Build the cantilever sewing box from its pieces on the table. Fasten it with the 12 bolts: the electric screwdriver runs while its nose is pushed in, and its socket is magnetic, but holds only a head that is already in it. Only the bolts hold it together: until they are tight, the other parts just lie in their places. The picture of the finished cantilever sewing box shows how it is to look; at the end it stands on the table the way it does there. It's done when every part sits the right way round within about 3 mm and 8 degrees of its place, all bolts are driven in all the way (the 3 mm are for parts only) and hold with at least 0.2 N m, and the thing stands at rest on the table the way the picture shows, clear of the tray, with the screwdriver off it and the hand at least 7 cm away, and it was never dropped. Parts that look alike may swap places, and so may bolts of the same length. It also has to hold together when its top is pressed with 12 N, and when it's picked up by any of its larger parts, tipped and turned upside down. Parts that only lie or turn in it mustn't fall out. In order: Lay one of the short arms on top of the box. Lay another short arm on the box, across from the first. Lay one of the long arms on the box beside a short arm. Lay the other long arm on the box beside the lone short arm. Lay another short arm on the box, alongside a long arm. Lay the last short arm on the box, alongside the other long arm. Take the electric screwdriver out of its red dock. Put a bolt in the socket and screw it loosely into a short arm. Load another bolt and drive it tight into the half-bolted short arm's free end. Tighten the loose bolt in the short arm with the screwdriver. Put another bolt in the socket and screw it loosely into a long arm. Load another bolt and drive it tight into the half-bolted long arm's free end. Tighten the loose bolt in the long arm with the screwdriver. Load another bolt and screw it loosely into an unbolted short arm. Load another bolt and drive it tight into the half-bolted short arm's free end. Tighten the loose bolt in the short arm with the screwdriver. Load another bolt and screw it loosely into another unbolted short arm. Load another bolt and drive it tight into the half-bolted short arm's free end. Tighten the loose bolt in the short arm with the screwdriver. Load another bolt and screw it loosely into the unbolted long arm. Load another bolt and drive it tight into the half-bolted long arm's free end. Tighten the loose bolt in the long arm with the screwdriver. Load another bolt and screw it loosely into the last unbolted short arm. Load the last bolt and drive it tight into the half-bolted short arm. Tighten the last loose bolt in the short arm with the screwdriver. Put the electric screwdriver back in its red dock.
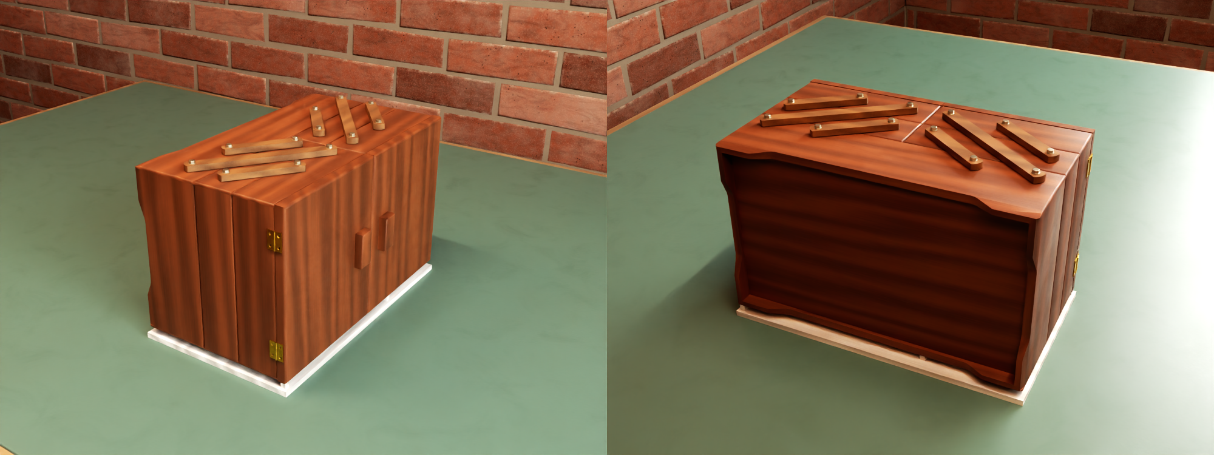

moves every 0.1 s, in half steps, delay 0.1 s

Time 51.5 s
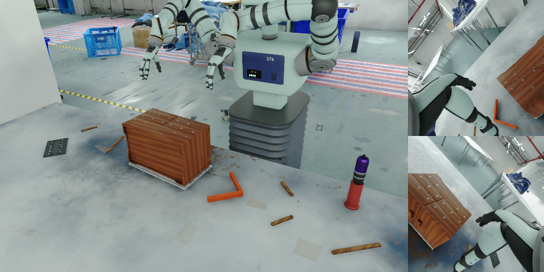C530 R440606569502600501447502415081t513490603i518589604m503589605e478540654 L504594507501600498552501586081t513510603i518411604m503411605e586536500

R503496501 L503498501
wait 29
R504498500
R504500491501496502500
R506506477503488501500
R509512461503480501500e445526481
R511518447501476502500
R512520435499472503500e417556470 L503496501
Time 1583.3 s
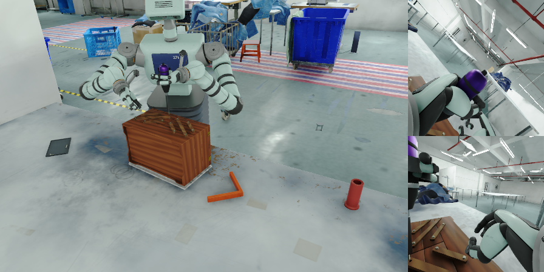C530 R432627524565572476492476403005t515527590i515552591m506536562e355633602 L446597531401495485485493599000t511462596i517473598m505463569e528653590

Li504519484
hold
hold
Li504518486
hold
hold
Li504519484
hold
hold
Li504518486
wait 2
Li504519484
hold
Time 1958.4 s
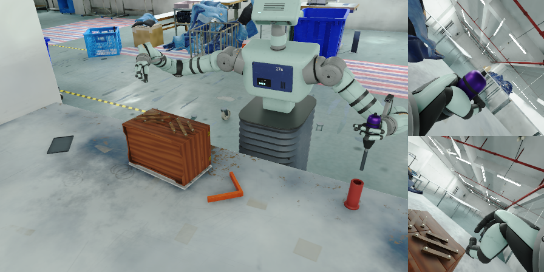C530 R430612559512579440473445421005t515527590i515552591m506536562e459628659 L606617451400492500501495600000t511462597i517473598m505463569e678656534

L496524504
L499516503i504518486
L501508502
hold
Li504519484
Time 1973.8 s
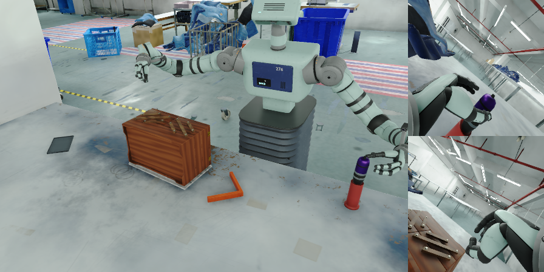C530 R430612559512579440473445421005t515527590i515552591m506536562e459628659 L627643450400506505505496600066t513500605i520421606m505421605e679660543

hold
L501496502t500499500
hold
hold
hold
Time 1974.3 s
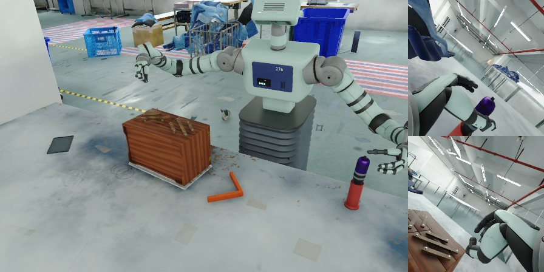C530 R430612559512579440473445421005t515527590i515552591m506536562e459628659 L628642450400506505504496600070t513502605i520419605m505419605e679660542

hold
hold
hold
hold
hold
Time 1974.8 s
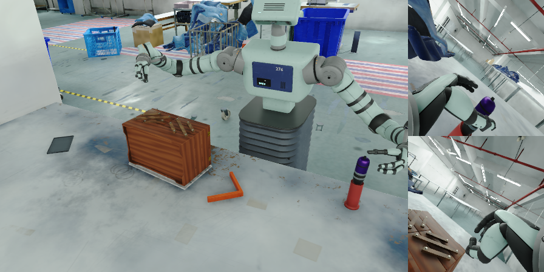C530 R430612559512579440473445421005t515527590i515552591m506536562e459628659 L628642450400506505504496600070t513502605i520419605m505419605e679660542

done
